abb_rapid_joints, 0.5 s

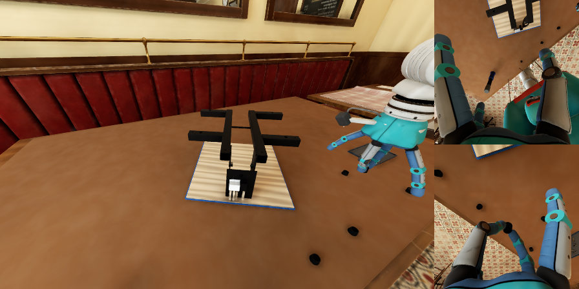R joints 38 104 -76 131 -106 51 -46, 245 -456 894, 0 -1 -100, 0 -100 1, 11, tips 0 -11 124, 81 0 119, 0 14 123, -81 0 119. L joints 114 18 -60 79 -70 105 0, 349 -63 1249, 0 0 -100, 0 -100 0, 126, tips 0 73 123, 96 0 108, 0 -73 123, -96 0 108. Torso joints 512. Base. Head -24 34. Camera 157 -36 1125, 76 -34 -56, -41 -91 0
T_ROB_R: MoveAbsJ [37.7,103.9,-76.0,131.4,-106.4,51.4,-46.0], vmax, fine, tool0;
T_ROB_R: g_MoveTo 11.1;
T_ROB_R: Set_thumb [0.0,-10.6,123.6];
T_ROB_R: Set_index [81.2,0.0,119.2];
T_ROB_R: Set_middle [0.0,13.9,123.4];
T_ROB_R: Set_ring [-81.2,0.0,119.1];
T_ROB_L: MoveAbsJ [113.7,18.0,-60.4,78.7,-69.6,104.6,0.2], vmax, fine, tool0;
T_ROB_L: g_MoveTo 126.1;
T_ROB_L: Set_thumb [0.0,72.6,123.2];
T_ROB_L: Set_index [96.1,0.0,108.4];
T_ROB_L: Set_middle [0.0,-72.8,123.1];
T_ROB_L: Set_ring [-96.1,0.0,108.4];
Set_torso [512.1];
Set_base [0.0,0.0,0.0];
Set_head [-24.1,34.0];

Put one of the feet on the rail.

T_ROB_R: MoveAbsJ [51.1,97.7,-65.6,129.5,-92.0,69.8,-44.4], vmax, fine, tool0;
T_ROB_R: g_MoveTo 0.0;
T_ROB_R: Set_thumb [0.0,-5.2,120.5];
T_ROB_R: Set_index [80.8,0.0,119.3];
T_ROB_R: Set_middle [0.0,5.0,119.4];
T_ROB_R: Set_ring [-80.9,0.0,119.3];
T_ROB_L: Set_thumb [0.0,72.7,123.1];
T_ROB_L: Set_index [95.8,0.0,108.6];
T_ROB_L: Set_ring [-95.8,0.0,108.6];
